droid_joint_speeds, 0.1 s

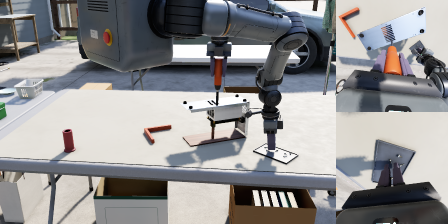R joints 83 18 -131 73 -49 -2 -154, 524 -200 29, 7 -10 -99, 83 56 0, 12. L joints 113 10 -112 106 -66 17 47, 420 12 306, 0 0 -100, 67 -74 0, 35. Torso joints 486. Base. Camera -522 -924 642, 55 75 -36, 80 -60 -2

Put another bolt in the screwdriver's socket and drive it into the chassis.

[-0.05, -0.03, -0.01, -0.07, 0.02, 0.01, -0.02, 0.88, 0.03, 0.02, 0.03, 0.04, -0.02, 0.02, 0.02, 0.74, 0.000, 0.000, 0.000, 0.00]
